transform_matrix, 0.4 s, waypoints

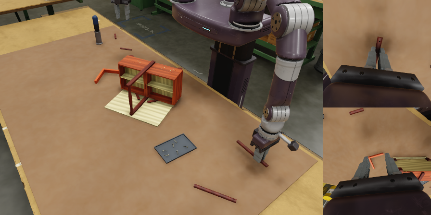R 254 -455 293, 0 1 -100, -58 82 0, 45. L 250 506 49, 0 1 -100, 100 -7 0, 12. Base. Camera 906 780 802, -46 -62 -64, -80 60 0
right matrix: -0.815 -0.579 0.000 0.254 -0.579 0.815 0.005 -0.455 -0.003 0.004 -1.000 0.293; gripper: 0.045
left matrix: 0.071 0.997 -0.001 0.250 0.997 -0.071 0.005 0.506 0.005 -0.002 -1.000 0.049; gripper: 0.012
base: 0.000 0.000 0.000

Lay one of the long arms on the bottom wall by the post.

right matrix: -0.816 -0.579 0.000 0.254 -0.579 0.816 0.007 -0.456 -0.004 0.006 -1.000 0.292
left matrix: -0.331 0.944 0.001 0.285 0.944 0.331 -0.008 0.420 -0.007 -0.002 -1.000 0.104; gripper: 0.007
